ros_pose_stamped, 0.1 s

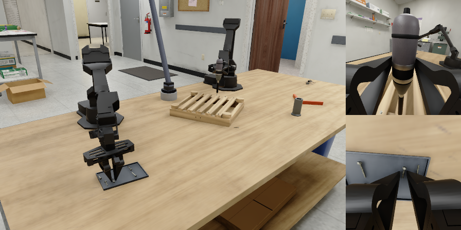R 534 -657 15, -1 1 -100, -5 -100 -1, 12. L 250 151 194, 53 -85 9, -85 -53 1, 35. Camera 1199 -961 512, -71 59 -37, 64 77 0
right_pose: {position: {x: 0.5339, y: -0.6571, z: 0.0154}, orientation: {x: -1.000, y: 0.027, z: 0.004, w: 0.003}}
right_gripper: {position: 0.0118}
left_pose: {position: {x: 0.2498, y: 0.1510, z: 0.1936}, orientation: {x: 0.592, y: -0.326, z: 0.643, w: 0.361}}
left_gripper: {position: 0.0349}

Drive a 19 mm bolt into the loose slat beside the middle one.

right_pose: {position: {x: 0.5339, y: -0.6571, z: 0.0154}, orientation: {x: -1.000, y: 0.029, z: 0.004, w: 0.003}}
left_pose: {position: {x: 0.2500, y: 0.1509, z: 0.1923}, orientation: {x: 0.593, y: -0.326, z: 0.642, w: 0.361}}
left_gripper: {position: 0.0249}
